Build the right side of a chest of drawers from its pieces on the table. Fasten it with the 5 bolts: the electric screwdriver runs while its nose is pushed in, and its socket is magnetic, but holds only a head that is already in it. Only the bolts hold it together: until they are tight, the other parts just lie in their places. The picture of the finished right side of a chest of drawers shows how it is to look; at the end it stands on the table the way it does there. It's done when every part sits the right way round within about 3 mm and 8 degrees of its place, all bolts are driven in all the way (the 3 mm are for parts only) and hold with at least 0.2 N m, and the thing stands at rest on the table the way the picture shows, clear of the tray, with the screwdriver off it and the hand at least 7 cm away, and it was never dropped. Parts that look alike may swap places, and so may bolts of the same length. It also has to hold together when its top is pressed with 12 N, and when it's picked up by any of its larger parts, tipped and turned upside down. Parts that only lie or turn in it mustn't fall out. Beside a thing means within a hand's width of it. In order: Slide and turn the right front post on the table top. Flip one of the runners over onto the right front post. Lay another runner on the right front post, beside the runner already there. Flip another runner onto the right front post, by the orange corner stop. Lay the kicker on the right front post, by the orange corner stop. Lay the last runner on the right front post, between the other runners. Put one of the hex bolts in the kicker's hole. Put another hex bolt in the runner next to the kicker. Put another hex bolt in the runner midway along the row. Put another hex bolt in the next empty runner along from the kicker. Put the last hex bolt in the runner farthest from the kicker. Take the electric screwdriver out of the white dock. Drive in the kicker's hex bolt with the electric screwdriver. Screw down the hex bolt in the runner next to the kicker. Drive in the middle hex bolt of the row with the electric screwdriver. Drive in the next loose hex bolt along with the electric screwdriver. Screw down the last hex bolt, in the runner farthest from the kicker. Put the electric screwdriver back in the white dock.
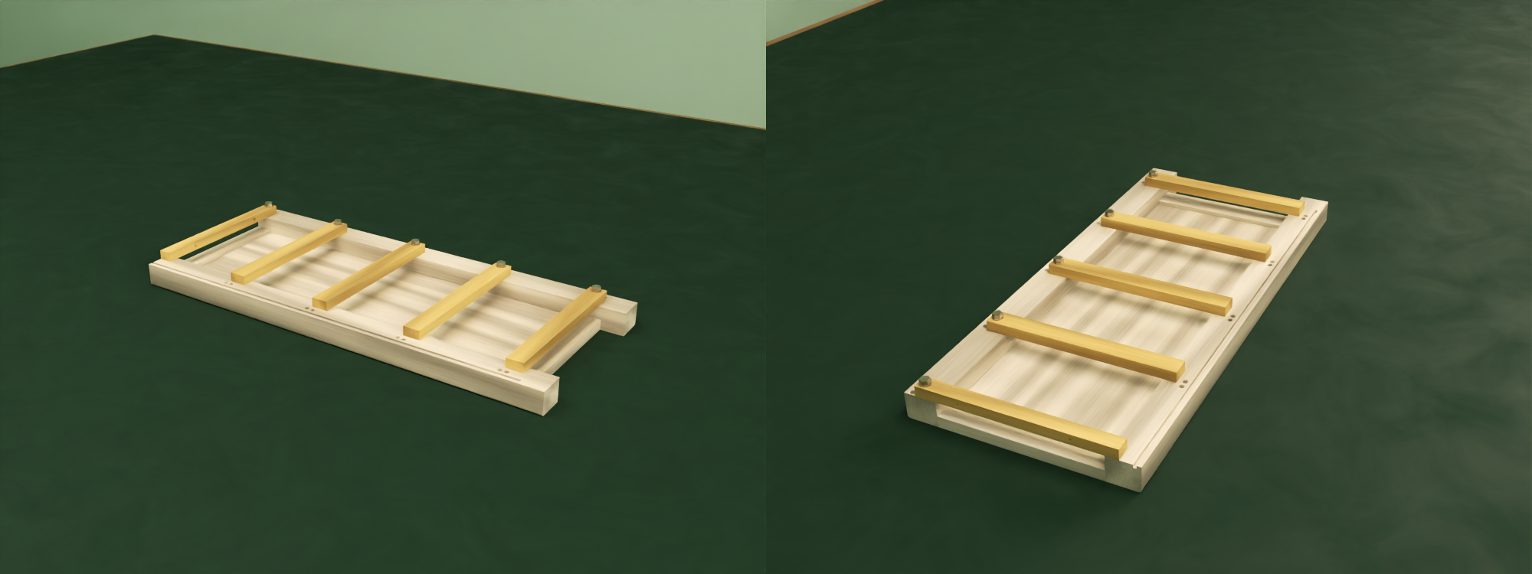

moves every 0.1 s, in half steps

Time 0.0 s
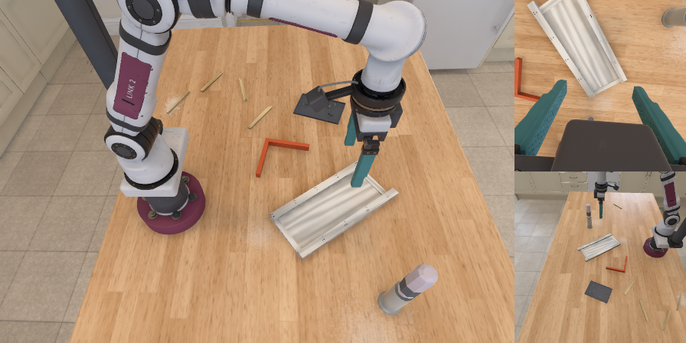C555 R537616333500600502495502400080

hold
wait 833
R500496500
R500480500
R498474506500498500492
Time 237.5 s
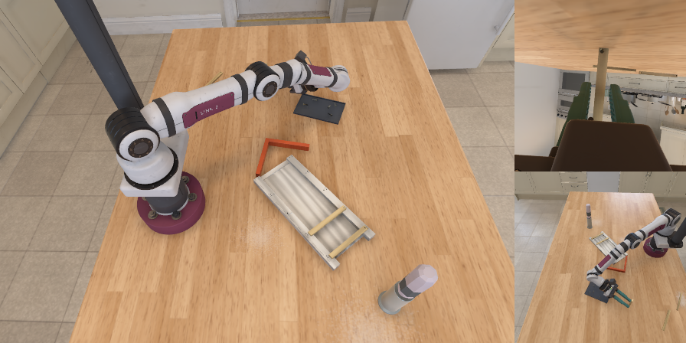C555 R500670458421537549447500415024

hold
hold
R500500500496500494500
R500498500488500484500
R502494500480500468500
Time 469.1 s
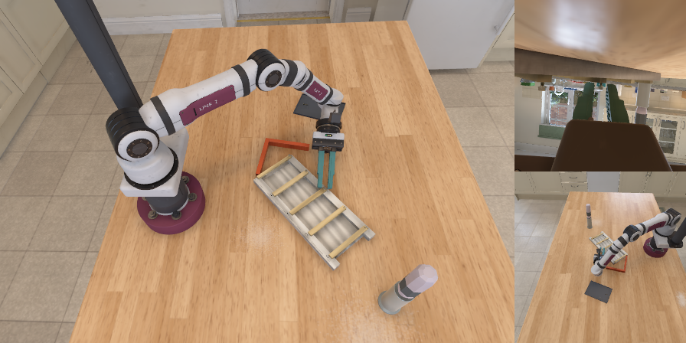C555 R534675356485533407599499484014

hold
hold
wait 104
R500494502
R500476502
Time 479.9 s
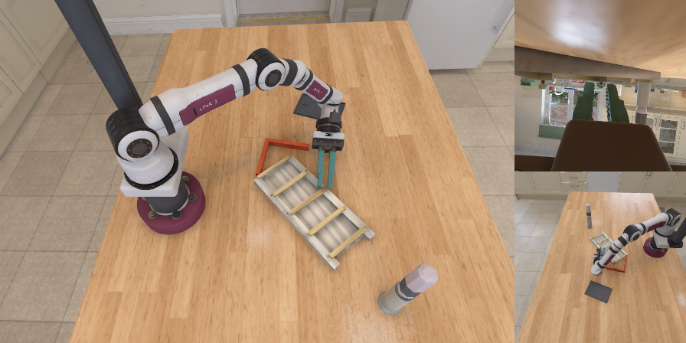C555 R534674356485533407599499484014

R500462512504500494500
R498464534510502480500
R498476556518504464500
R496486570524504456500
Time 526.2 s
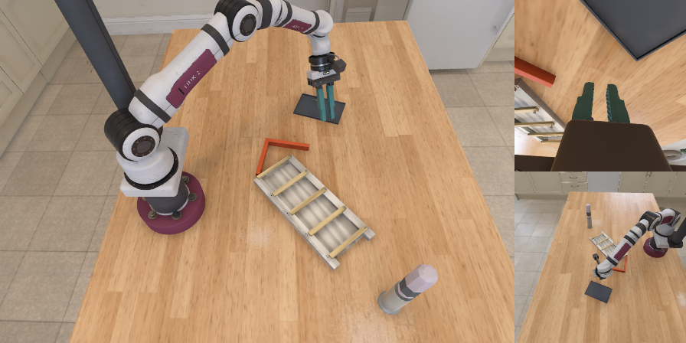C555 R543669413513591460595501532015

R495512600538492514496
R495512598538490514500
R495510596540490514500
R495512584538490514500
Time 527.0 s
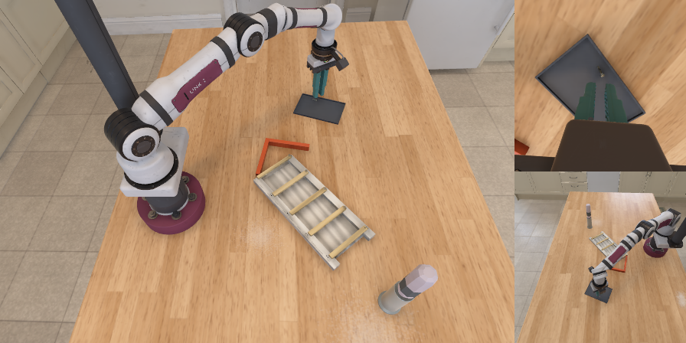C555 R540674442499600498591501541011

hold
hold
hold
hold
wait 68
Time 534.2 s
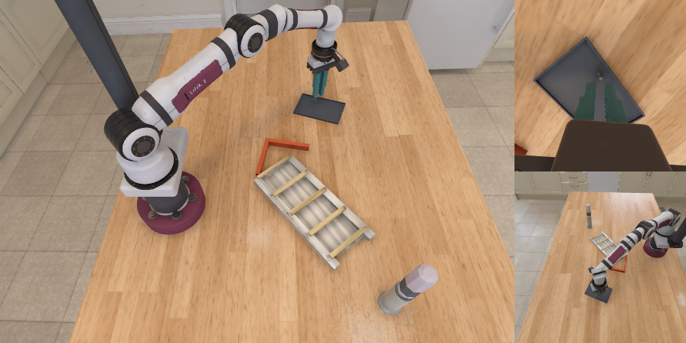C555 R540674442499600500591501541011

R500502502500498500500
R500510502500496500500
R498520502500492500500
R500526500500492500500
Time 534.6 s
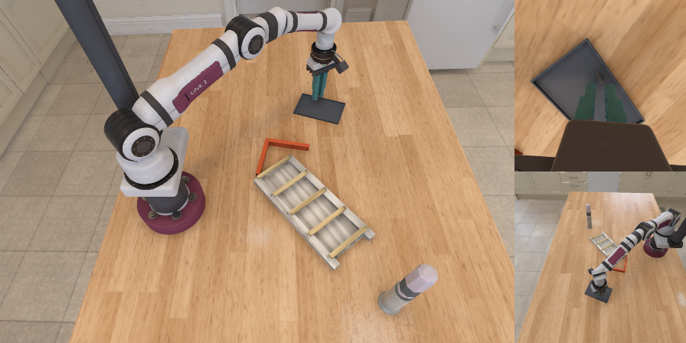C555 R540677443499600499589501545011

R500526500
R500522500
R498518500
hold
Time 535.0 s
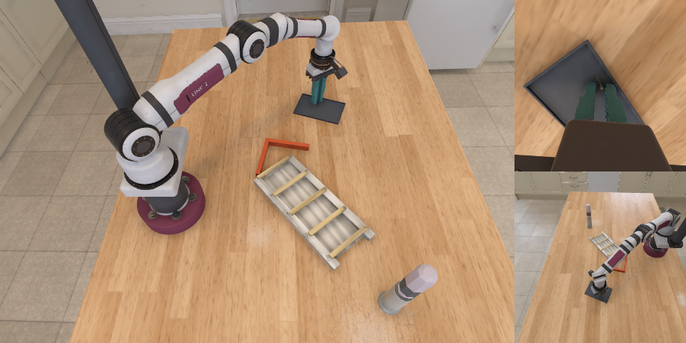C555 R540681443499600499589501546011

hold
hold
R500500500500500500489
hold
hold
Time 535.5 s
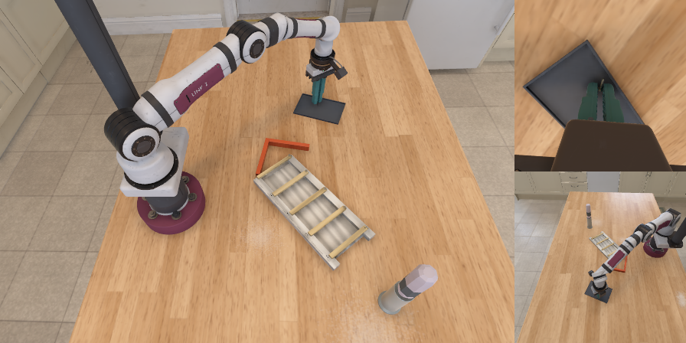C555 R540681443499600499589501546006

hold
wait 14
R502492498500502500500
R502476498500508500500
R506468492502522500500
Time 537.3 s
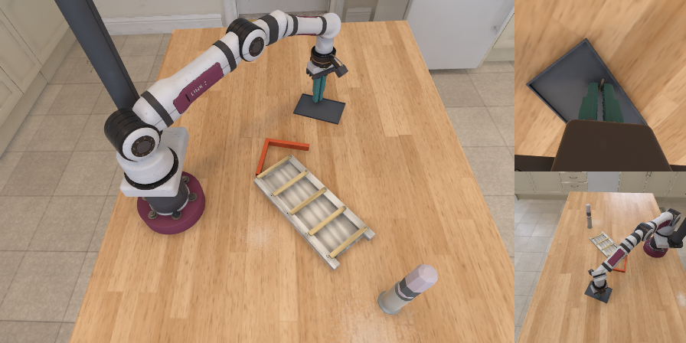C555 R540678442499600500591501542005

R512468484502540498500
R518480478500552500500
R518498476500556502500
R516516478500550502500
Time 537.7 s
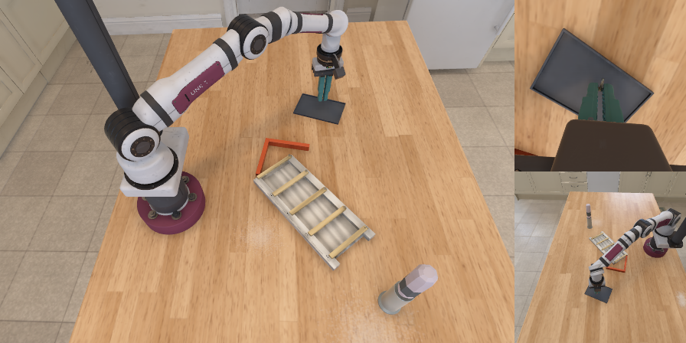C555 R544676438499600501600501507005

R512526484498540500500
R506528490498526500500
R504524494498512500514
R502514498500504500509
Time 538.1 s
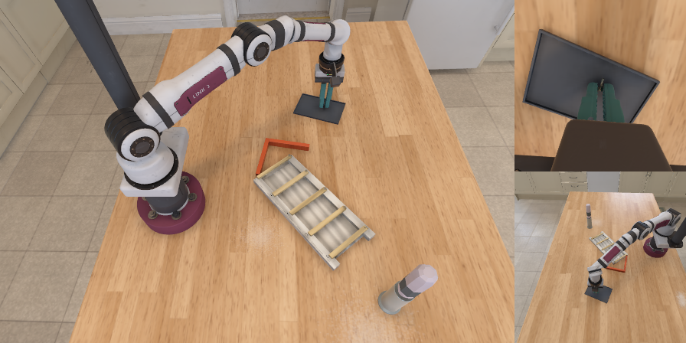C555 R545681436499600499600501490014

hold
R500502500
hold
R500500500
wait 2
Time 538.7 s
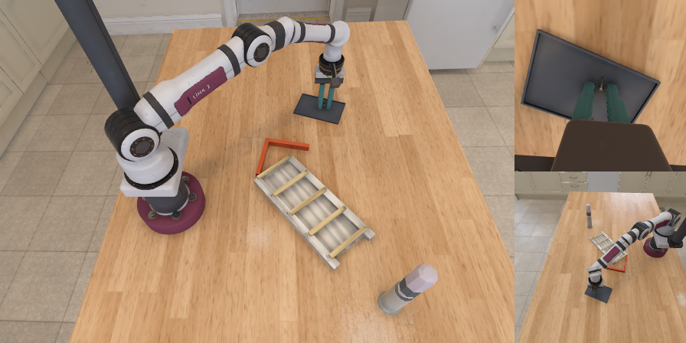C555 R545681436499600500600501490014

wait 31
R500496500504502500500
R500488500508504500500
R500482502514508498500
R500482504520512496500
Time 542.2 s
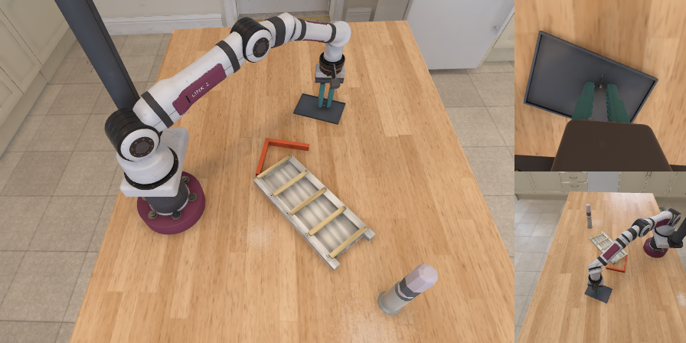C555 R545679436499600505599501487014

R500486502520514496500
R500492500516512498500
R500496500510506500500
R500498502504502500500
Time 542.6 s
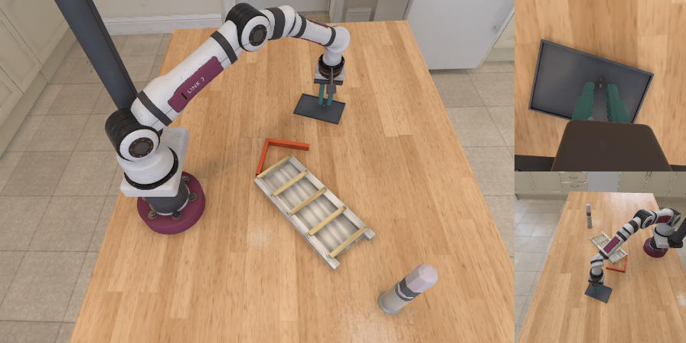C555 R545677436502599517598501480014

hold
R500500500
hold
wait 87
R500506500
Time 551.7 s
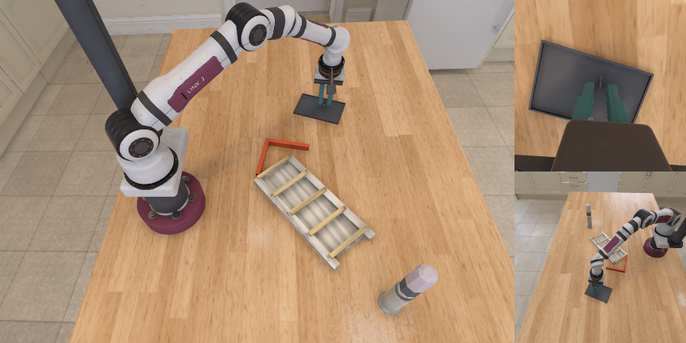C555 R545677436502598517598501479014

R500514500
R500520500500502500500
R500518500
R498512500
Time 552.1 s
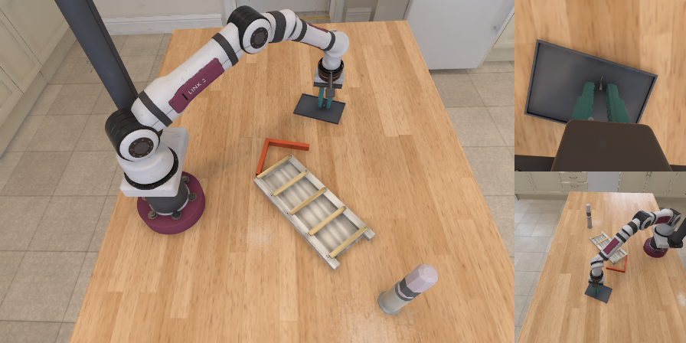C555 R545681436502599517598501479014

hold
R500502500
hold
R500502500500500500486
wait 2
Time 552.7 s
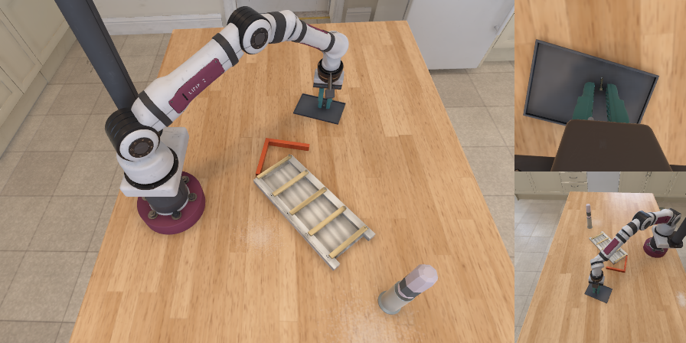C555 R545681436503599517598501479007

hold
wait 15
R500498500
R500482498
R502464492498498498500
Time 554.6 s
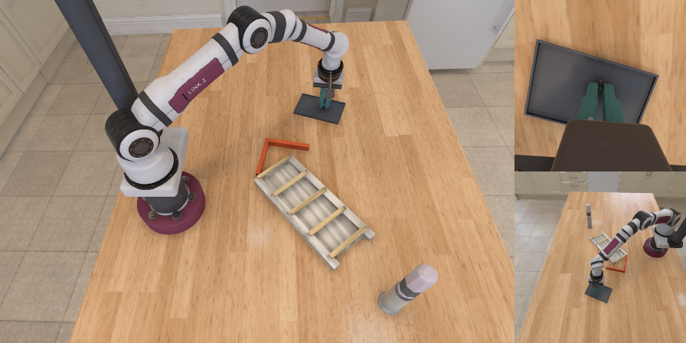C555 R545680436503598517598501479006

R508458466488494496500
R514462440476490492500
R514470420468488490500
R513478412462490490500
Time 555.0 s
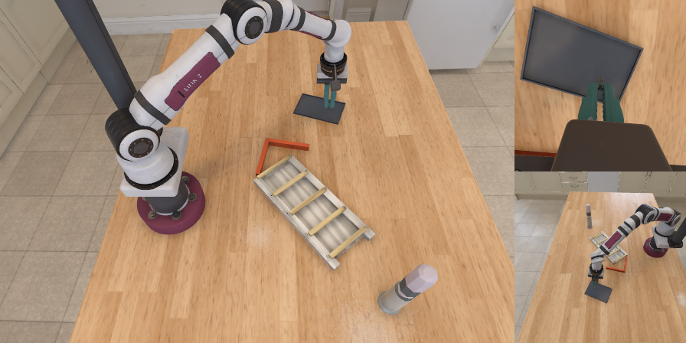C555 R547672426507600505599494485006

R513484408460492490500
R515486408462492492500
R513488406462494494500
R513490404462494494500
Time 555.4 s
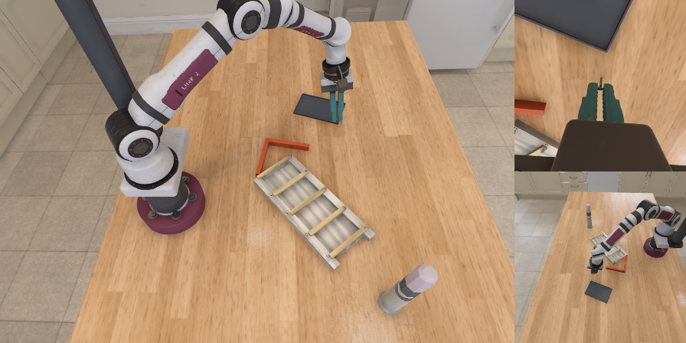C555 R550669407513597480599485494006

R511490402462496494500
R509490402464496494500
R509492402464496496500
R507494404464496498500
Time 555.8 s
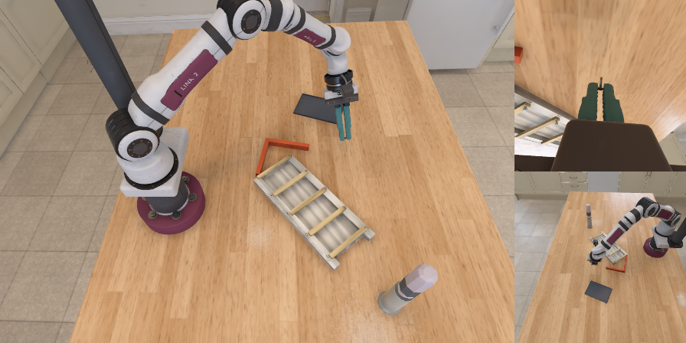C555 R552667387518589458598481501006

R507494406464496498500
R505494408464496498500
R505494410464494498500
R505496408462494500500
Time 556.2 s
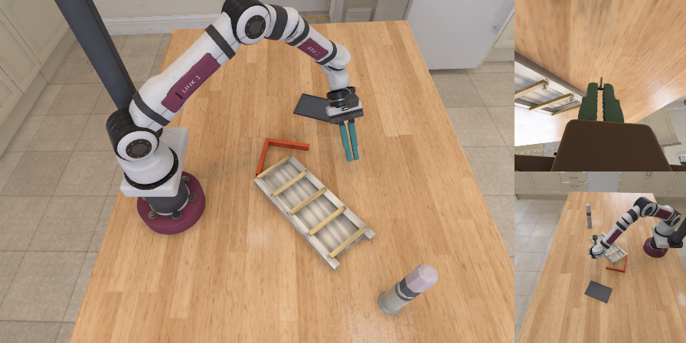C555 R554666369521576438598481509006

R505496408462494500500
R503496410462492500500
R501498410462490502500
R501500410462490504500
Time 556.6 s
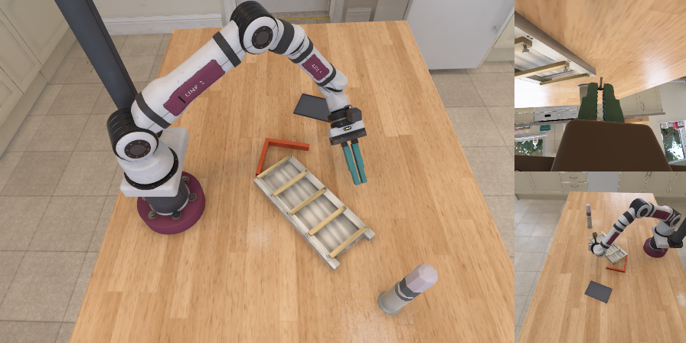C555 R555665350524558422597486519006

R501506410462488504500
R499510416464486506500
R498514428468484506500
R498518444474486506500
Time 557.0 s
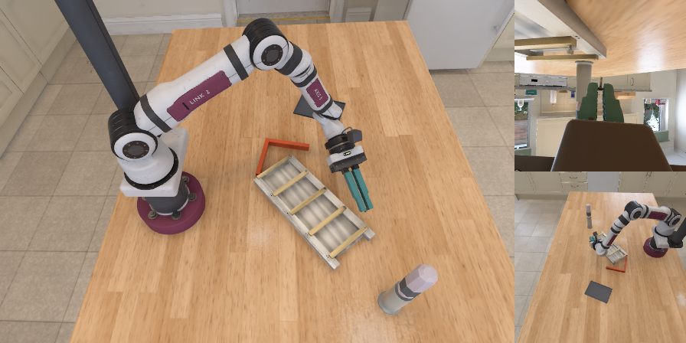C555 R555667333530539413595496531006

R498522464484490504500
R498524480
hold
R500506498
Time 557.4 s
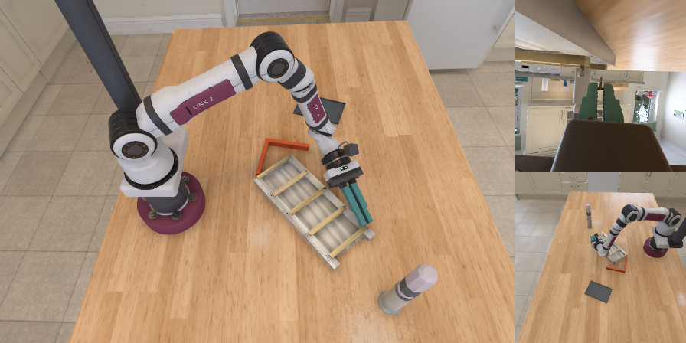C555 R555671328533533412594500535006

hold
hold
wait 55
R502504498
R502506498
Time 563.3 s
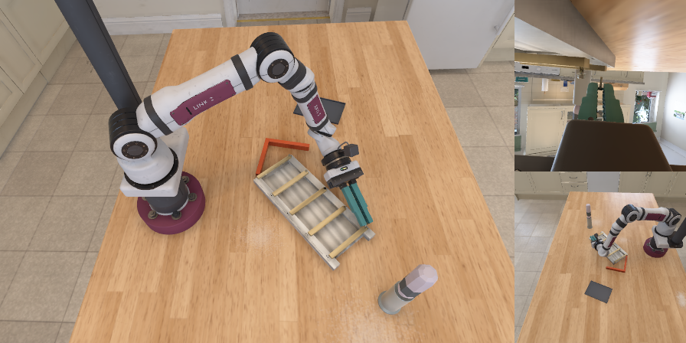C555 R555671328533533412594500535006

R502506498
R500506500
R500504500
hold
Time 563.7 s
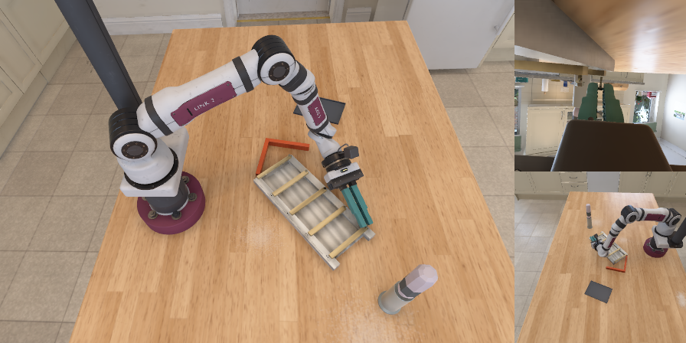C555 R555673328533533412594500535006

hold
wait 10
R500504500
R500508500
hold
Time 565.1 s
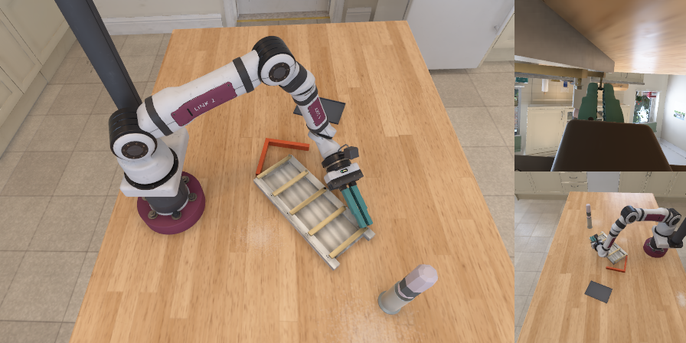C555 R555673328533533412594500535006

hold
R500502500
hold
R500500500
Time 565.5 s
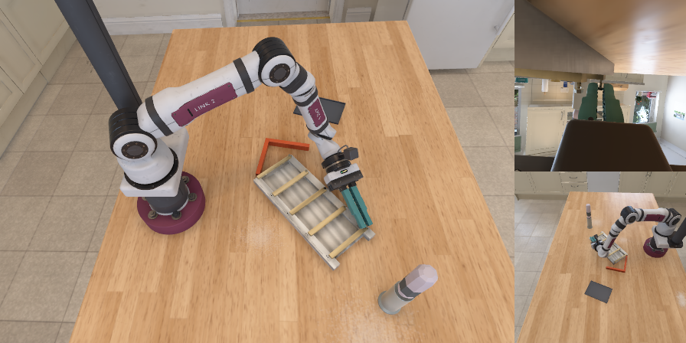C555 R555674328533533412594500535006

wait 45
R500502500
R500504500
R500506500
hold
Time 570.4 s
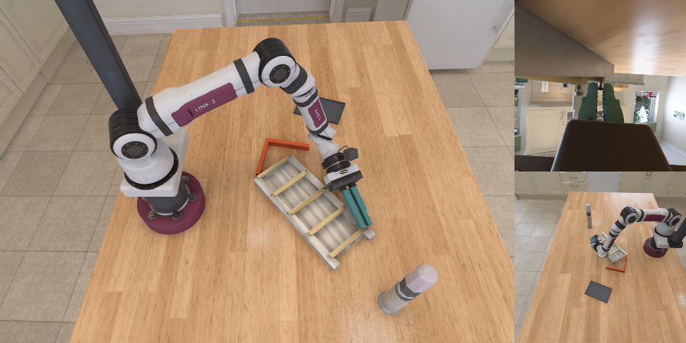C555 R555674328533533412594500535006

R500502500
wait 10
R500500500500500500514
R500500500500500500508
hold
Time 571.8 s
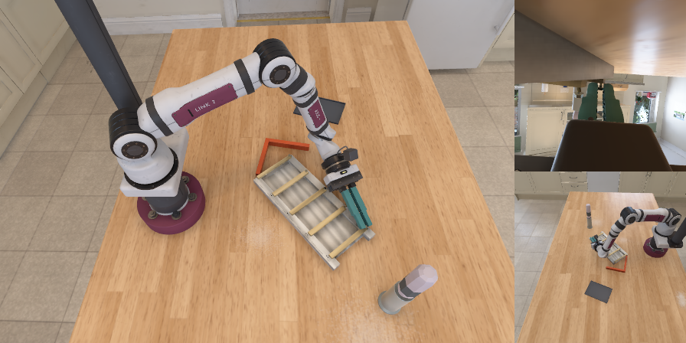C555 R555675328533533412594500535009

hold
hold
hold
hold
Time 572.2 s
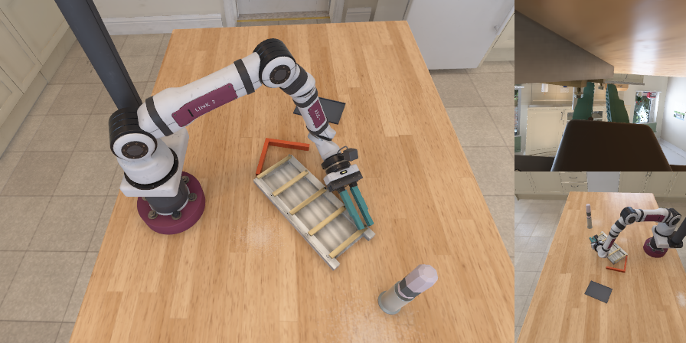C555 R555675328533533412594500535014

hold
hold
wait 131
R502490500
R502470500
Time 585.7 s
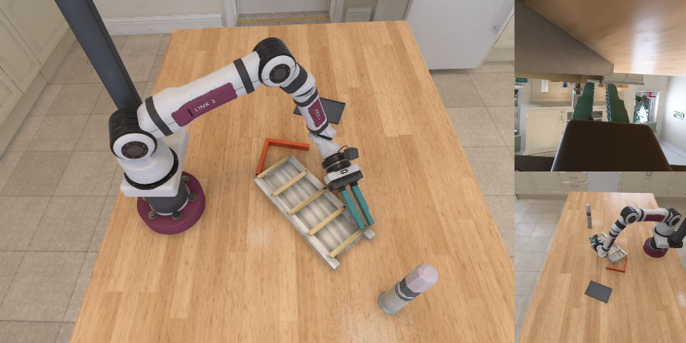C555 R555673328533533412594500535014

R502450494504506494500
R502438488510518484500
R502438480516530472504
R502446476522540462500
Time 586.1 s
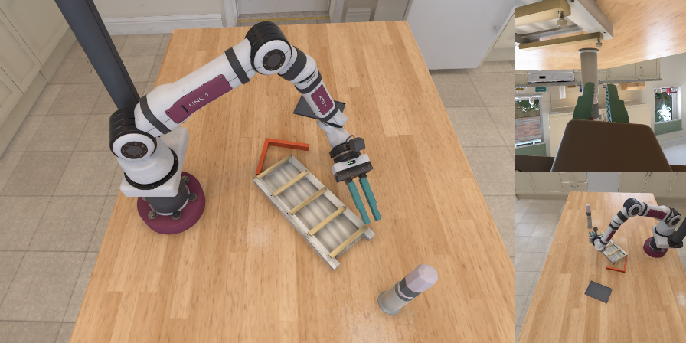C555 R556661325525537411597484520014

R504454472526546458509
R504456468526548456500
R504456466526548456505
R506460468524548456500
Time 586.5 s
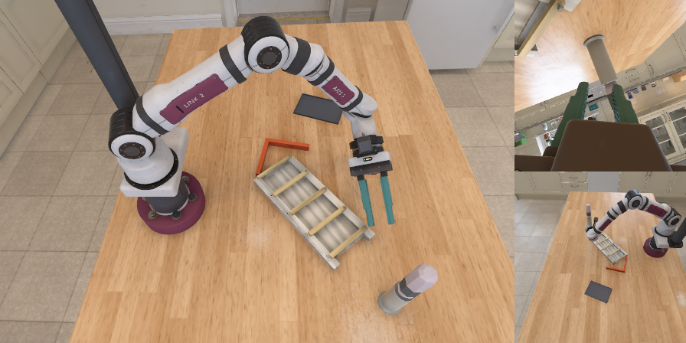C555 R556652318508549413587454482028

R506460468524548456505
R504460466526548458500
R504458464526548458505
R504458464526548458500
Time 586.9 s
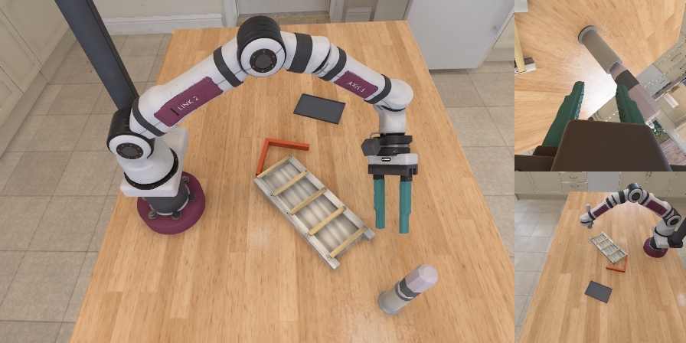C555 R557644312496564423556438445038

R504458462524548458504
R506458460524548458500
R506460460524548458505
R506460462526548458500
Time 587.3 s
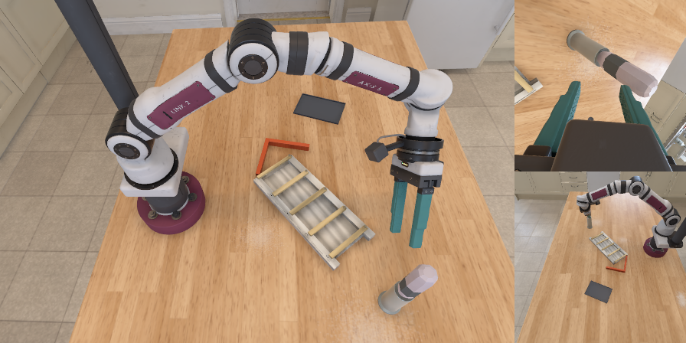C555 R559635304494579438513439421047

R504460462526548460503
R504460462526548460500
R506462462528548460500
R506464460528550462500
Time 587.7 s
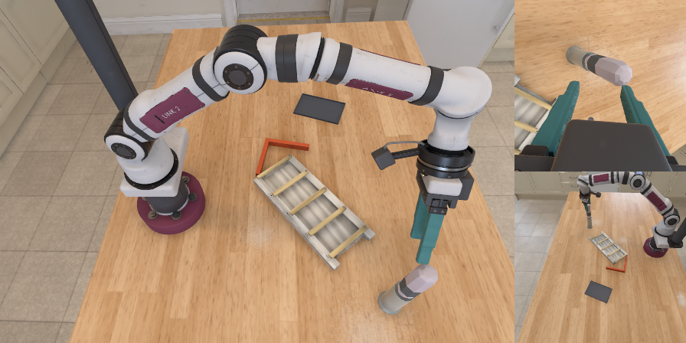C555 R560627296500590457468459414050

R506466460530550464500
R508470462532550464500
R510474468530546466505
R508482474528540472500
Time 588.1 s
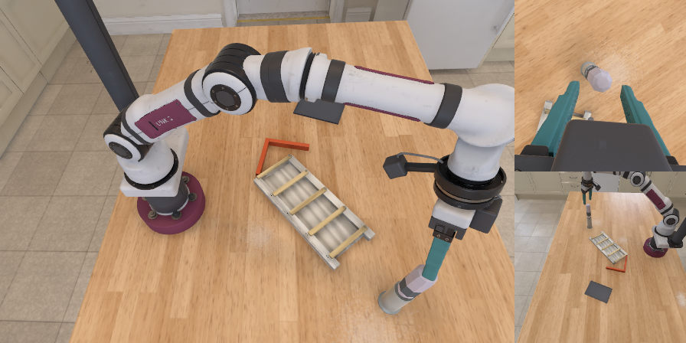C555 R562621289511597476433489426050

R504492480522530480500
R502504484514518488500
R502510490506508494497
hold
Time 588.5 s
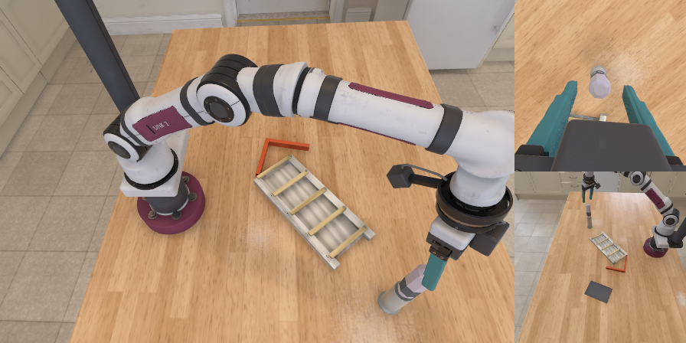C555 R562622286516597484425501434052

R500502498500502500500
hold
hold
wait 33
R500506500
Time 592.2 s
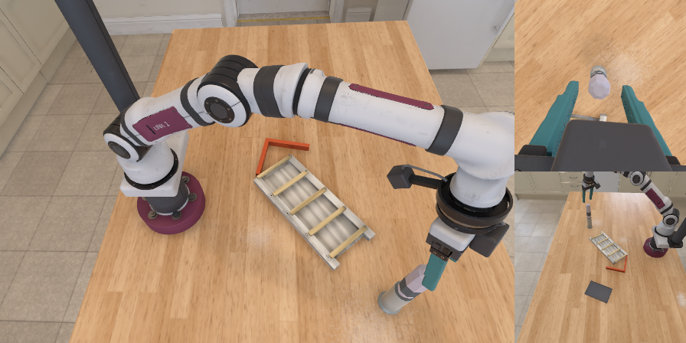C555 R562622286516597483424501435052

R500520500
R500538500500502500497
R500554500
R500566498500502500506
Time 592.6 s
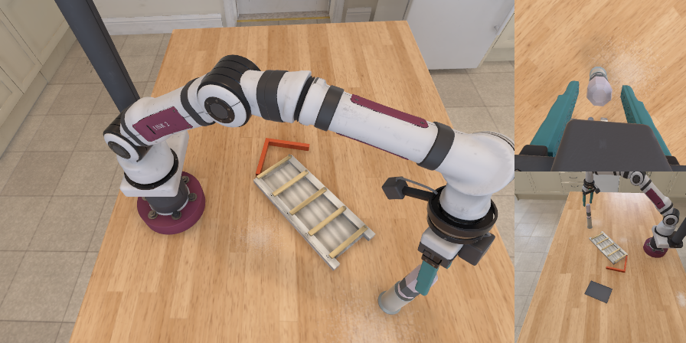C555 R562631286515597483423501436048

R500568500
R502566500
R502558502
R500550502
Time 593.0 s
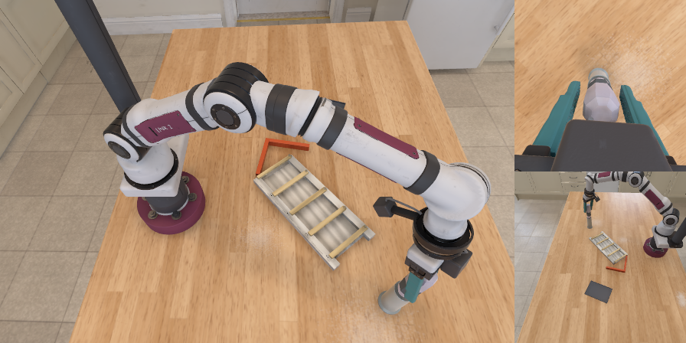C555 R562643286515597483423501436048

R500536502
R500522500500500500503
R500510500
hold
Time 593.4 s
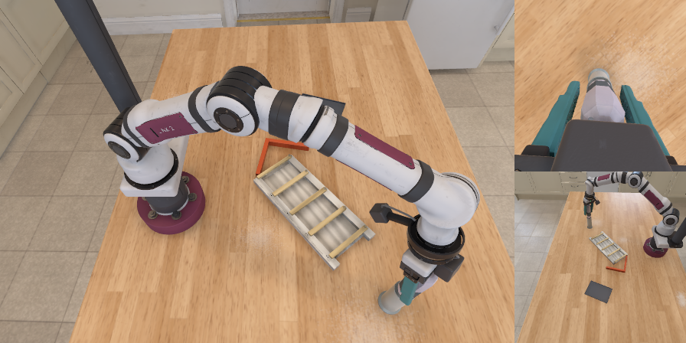C555 R562648286515597483423501436051

R500500500500500500497
R500500500500500500460
R500500500500500500460
R500500500500500500460
